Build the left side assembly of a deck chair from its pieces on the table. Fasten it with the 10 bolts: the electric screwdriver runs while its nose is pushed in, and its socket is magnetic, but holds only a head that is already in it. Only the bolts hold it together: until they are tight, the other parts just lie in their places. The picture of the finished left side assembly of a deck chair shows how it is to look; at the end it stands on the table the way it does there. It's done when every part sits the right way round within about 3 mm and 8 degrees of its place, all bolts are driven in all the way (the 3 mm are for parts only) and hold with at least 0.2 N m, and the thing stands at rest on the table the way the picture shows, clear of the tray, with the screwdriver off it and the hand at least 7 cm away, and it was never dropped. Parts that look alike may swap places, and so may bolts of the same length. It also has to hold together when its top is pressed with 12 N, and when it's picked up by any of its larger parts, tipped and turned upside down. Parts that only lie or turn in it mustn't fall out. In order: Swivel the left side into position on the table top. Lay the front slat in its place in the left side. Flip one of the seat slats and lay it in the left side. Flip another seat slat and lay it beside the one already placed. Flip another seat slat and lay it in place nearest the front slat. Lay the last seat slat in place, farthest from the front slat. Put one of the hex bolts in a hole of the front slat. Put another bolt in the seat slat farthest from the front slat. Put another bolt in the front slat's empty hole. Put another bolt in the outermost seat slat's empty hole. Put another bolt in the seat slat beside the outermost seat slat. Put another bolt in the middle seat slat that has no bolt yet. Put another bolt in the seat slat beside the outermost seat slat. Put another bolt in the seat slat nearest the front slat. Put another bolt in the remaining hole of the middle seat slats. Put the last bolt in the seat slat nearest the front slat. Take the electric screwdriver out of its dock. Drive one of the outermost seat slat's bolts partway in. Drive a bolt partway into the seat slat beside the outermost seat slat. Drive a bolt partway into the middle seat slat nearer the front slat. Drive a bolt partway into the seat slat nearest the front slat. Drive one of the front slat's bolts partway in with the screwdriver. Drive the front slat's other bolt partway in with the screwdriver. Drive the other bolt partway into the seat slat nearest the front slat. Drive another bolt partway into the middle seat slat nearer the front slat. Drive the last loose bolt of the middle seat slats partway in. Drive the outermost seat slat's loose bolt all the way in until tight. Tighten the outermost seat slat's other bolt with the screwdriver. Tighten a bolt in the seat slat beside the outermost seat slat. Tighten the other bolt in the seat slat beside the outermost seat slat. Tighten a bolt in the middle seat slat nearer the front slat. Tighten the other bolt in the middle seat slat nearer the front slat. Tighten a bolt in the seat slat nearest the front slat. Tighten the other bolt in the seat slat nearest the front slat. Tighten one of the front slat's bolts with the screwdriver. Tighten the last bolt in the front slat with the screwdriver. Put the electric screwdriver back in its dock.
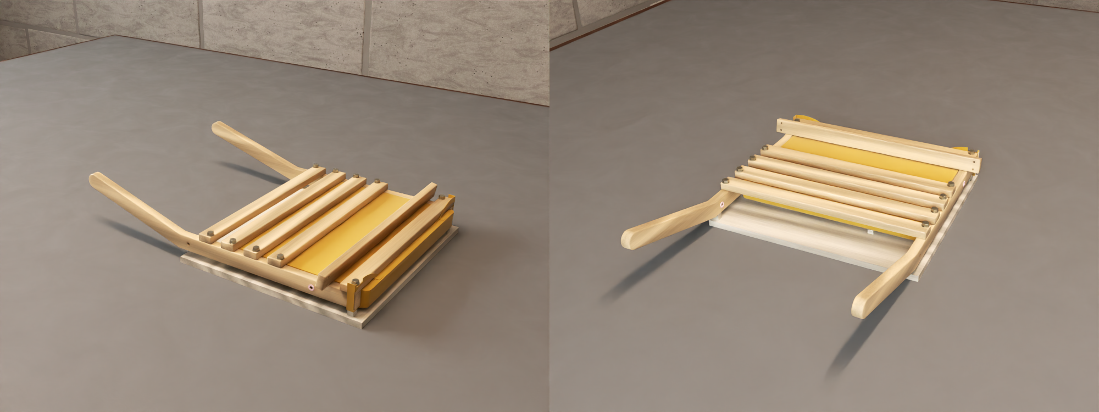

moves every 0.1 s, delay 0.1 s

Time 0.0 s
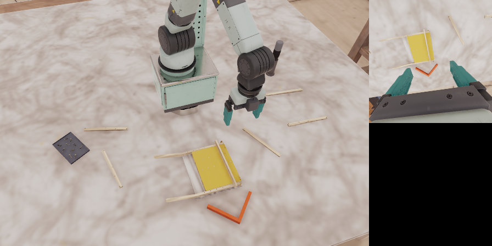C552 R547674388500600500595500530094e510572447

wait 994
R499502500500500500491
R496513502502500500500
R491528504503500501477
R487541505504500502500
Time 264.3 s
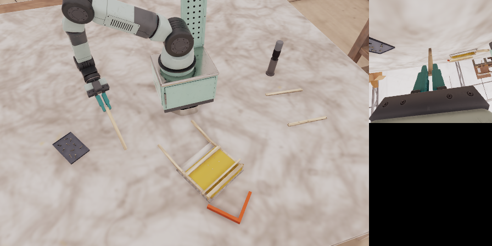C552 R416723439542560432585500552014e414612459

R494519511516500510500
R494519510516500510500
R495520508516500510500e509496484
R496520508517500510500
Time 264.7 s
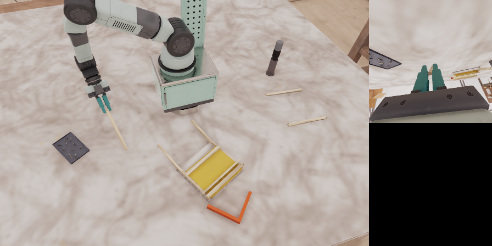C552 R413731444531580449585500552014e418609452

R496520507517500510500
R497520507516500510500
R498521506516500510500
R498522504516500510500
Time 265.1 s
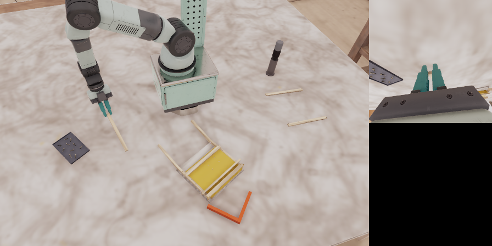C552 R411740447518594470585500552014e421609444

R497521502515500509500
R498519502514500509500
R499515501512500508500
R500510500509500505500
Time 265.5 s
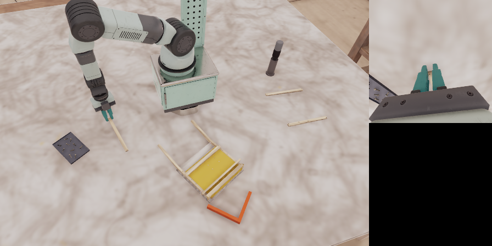C552 R410750449503600494585500552014e425614431

R500505500
hold
hold
hold
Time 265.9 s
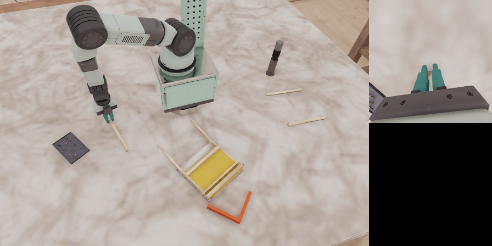C552 R410752449500600500585500552014e426616429

hold
hold
hold
R500500500500500500514
R500500500500500500512
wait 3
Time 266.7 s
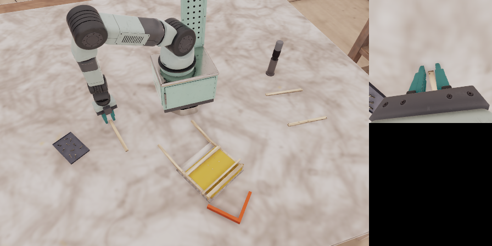C552 R410752449500600500585500552026e426616429

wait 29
R501499498
R505496492
R510495484
R515497476
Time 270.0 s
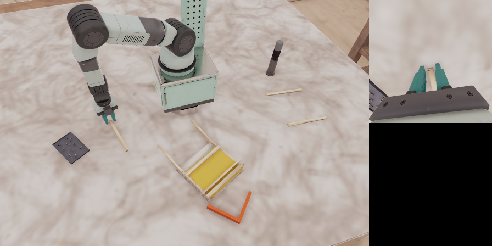C552 R413750445500600500585500552026e428614427

R518499471
R517500470
R516501473500500500503
R512503480
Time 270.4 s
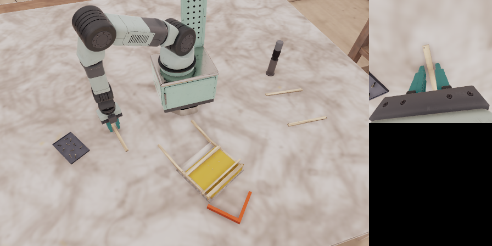C552 R419750434500600500585500552026e434612422

R508503487
R504502494500500500497
hold
hold
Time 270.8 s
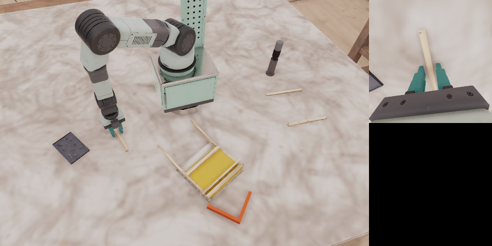C552 R422751429500600500585500552026e437613419

hold
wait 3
R500500500500500500503
hold
R500500500500500500497
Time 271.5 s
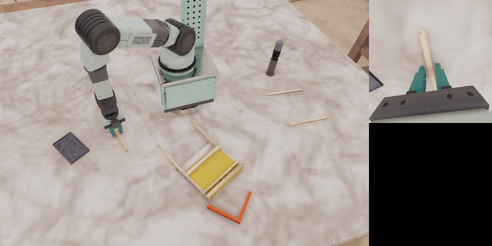C552 R422751430500600500585500552028e437613419

hold
hold
R500500500500500500493
hold
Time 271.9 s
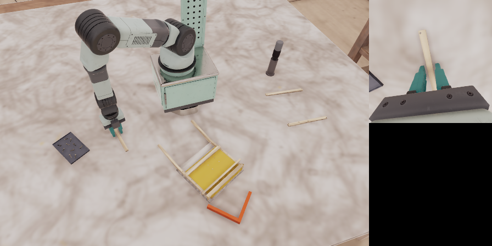C552 R422751430500600500585500552025e437613419

R500500500500500500493
hold
R500500500500500500495
hold
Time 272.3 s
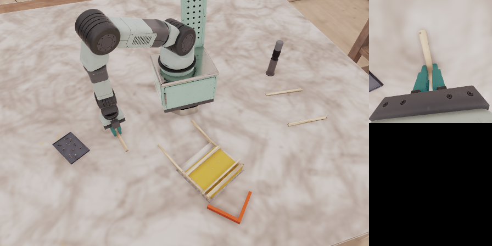C552 R422751430500600500585500552014e437613419

R500500500500500500495
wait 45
R500493500
R500481501
R506473498501502501500e512472512
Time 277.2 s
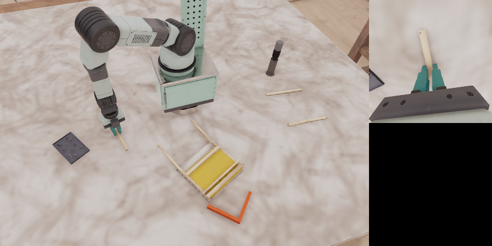C552 R422747430500600500585500552013e436609423

R516471492502506503500e529472498
R526475485504510505500e539476490
R533484480505514506500e529482495
R537488478504516507500
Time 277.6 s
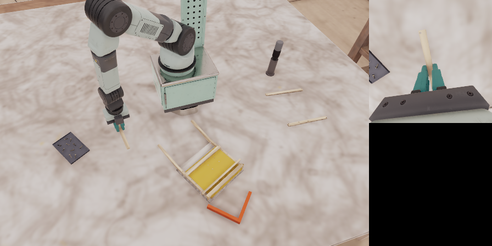C552 R430738425494600504590503542013e447600422

R538489479503515508500e537490487
R533492483502513507500e533493488
R527494486501511505500
R526495486500510505500
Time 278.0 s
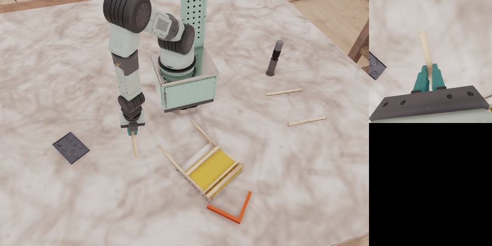C552 R446733417485598511597513522013e462595417

R532493484499512506500
R534492484499513506500
R530493486498512505500
R528493487498511505500
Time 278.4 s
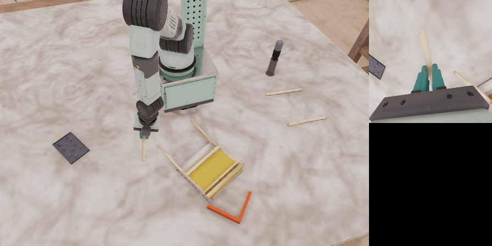C552 R459730410478597513598521504013e474593415

R530492485497511504500
R533492485496512504500
R535492485496513503500
R534492486496512502500
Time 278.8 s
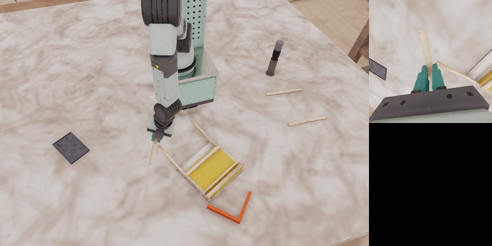C552 R473727404474596512595528485013e485591414

R528494489496510501500
R530494488496510501500
R538493486496513500500
R540493486496513499500
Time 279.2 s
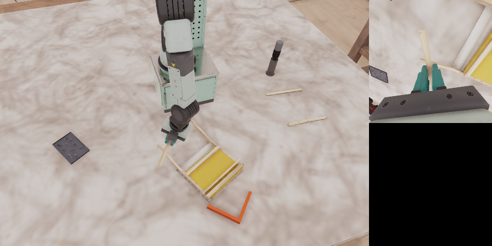C552 R490723397474596511589528464013e496589416

R532494490497510499500
R529494491497510499500
R534493489498511498500
R540491489498512497500
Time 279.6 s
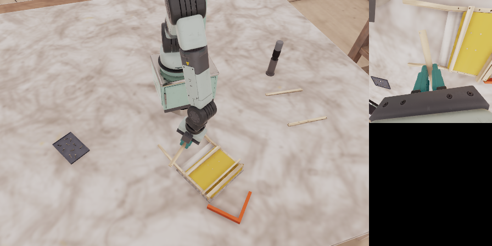C552 R502721393477597510583525451013e500589417

R541491491499513497500
R537493492499511497500e508503498
R530496494500509498500
R528504494500508498500
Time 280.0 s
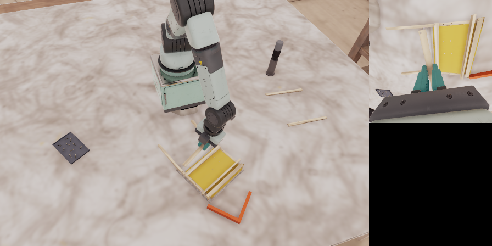C552 R521717389483598513573521435013e505590416

R531518492500509498500
R526533494500507498500
R512543498
R503542500
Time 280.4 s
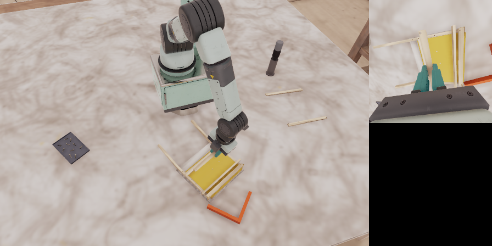C552 R531730387487598515567520429013e513601409

R500535501e509525484
R500521500
R500509500
hold
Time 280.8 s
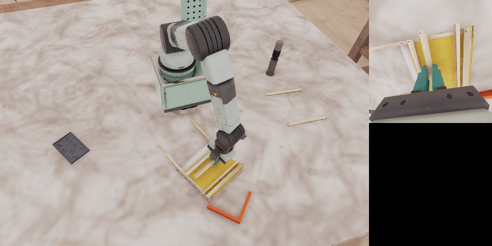C552 R531740387487598514567519429013e515608404

hold
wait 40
R498501500
R491503500
R486505500
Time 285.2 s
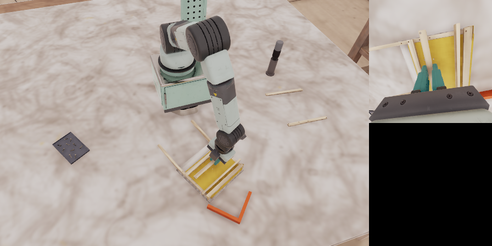C552 R531740387487598514567519429013e515608404

R489506501
R495506501
R499506500
R500505499
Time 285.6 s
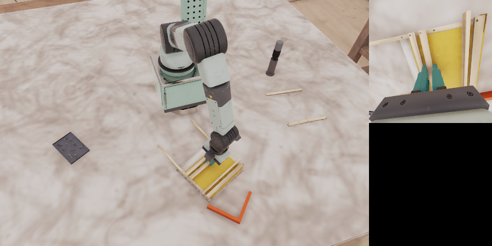C552 R526743387487598514567519429013e514610402

hold
hold
hold
hold
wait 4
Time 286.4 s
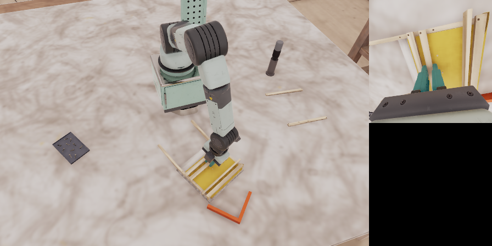C552 R526744387487598514567519429013e514610402

R500500500500500500514
R500500500500500500503
hold
hold
R500497501500500500503
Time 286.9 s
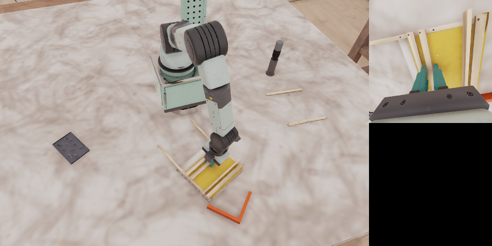C552 R526744387487598514567519429016e514610402

R501491502
R503486503500500500518
R505484505
R505487505
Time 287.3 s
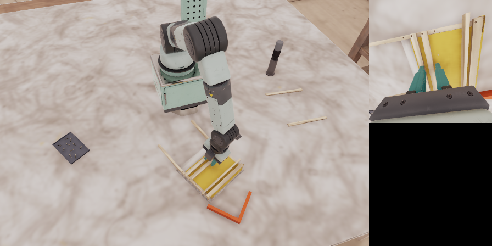C552 R527739388487598514567519429034e514606405

R502494503
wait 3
R500500500
hold
hold
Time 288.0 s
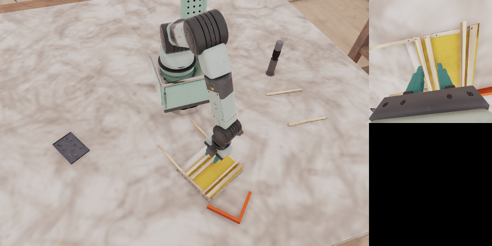C552 R528737389487598514567519429034e514605406

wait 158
R505495502500501500500
R512488506500502499503
R523488512499503498500
R536492518499504496505e512493510
R544496523499506495500
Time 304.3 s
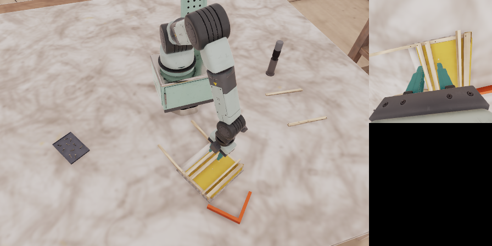C552 R533733392489598514566518427037e516601409

R546497524499507495500
R546498524499506495500
R547499524500506495505
R546499523500506495500
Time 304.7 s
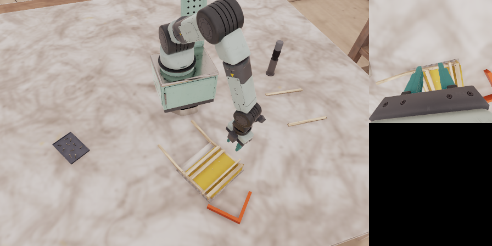C552 R554732403497599513560512421039e525600414

R548499524499507494500e521502510
R546499522499507494500
R547498521500506495505
R547497522500506495500
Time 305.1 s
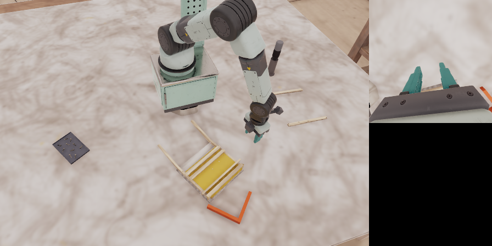C552 R577731414507599512551506414049e537601421

R546498523500506494500
R546498524500506494500
R547498525501506495504
R548498524501506495500
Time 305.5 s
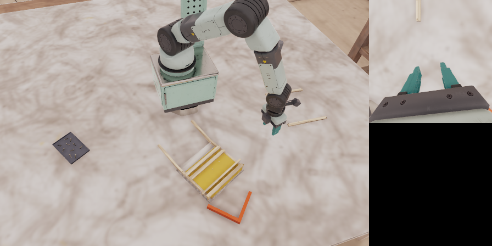C552 R597730425516598511543503410053e548603429

R547498523500507494503
R547498523500507494500
R545498522501506495500e519510515
R547497523501506495500
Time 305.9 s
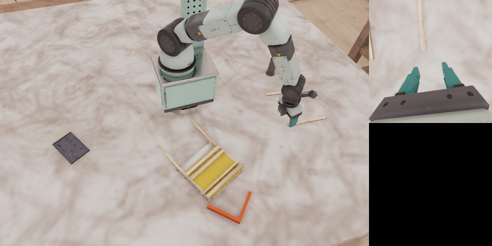C552 R618729435525596510534501406056e557607437

R545497522501506494504
R540497521501505494500
R533499517501504496500
R522499511501503497500
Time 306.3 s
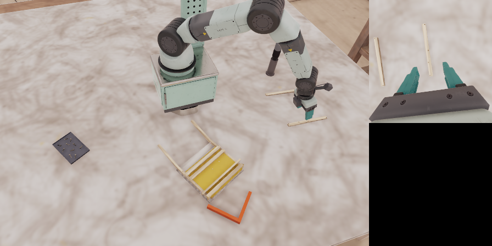C552 R637728444533594509526500403060e565612446

R509500505
hold
hold
hold
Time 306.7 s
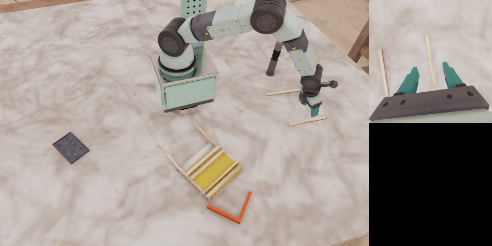C552 R641728447535593509524501403060e566613447

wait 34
R498501500499500501493
R491508498498500506500
R484516496498500510500
R480522495497500513493
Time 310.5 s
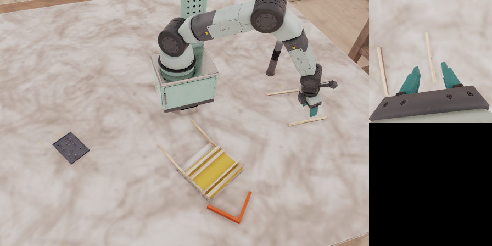C552 R638731446529595507524500403053e568614449

R478524494496500514500
R477523495496500515493
R478523495497500514500
R484523497497500510493
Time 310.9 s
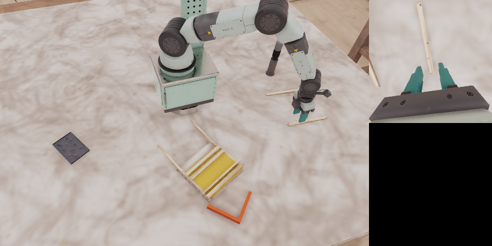C552 R630739444511599503524500403039e572619454

R491521498498500507500e508518502
R497517500499500503493
R500514500
R500509500500500500500
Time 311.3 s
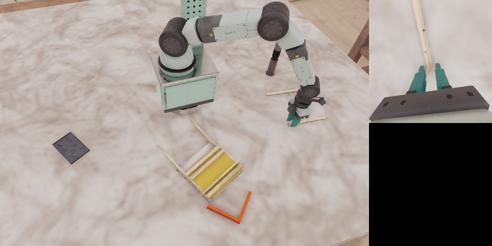C552 R625748443500600500524500403025e575626455

R500504500
R501503501
R501503501
hold
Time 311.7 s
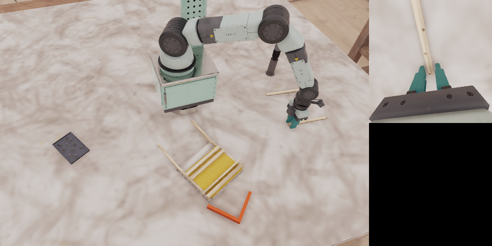C552 R625752443500600500524500403025e576629455

hold
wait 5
R500500500500500500497
hold
R500500500500500500497
